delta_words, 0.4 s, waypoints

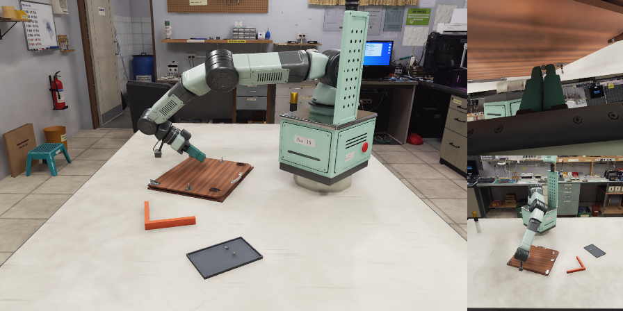R -117 437 1238, 77 63 13, -18 1 98, 6. Camera 487, 0 33 94, 100 -1 0

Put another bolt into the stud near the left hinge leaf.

R right 11 up 27 away 7 tipnear 6 ccw 4 tipleft 27
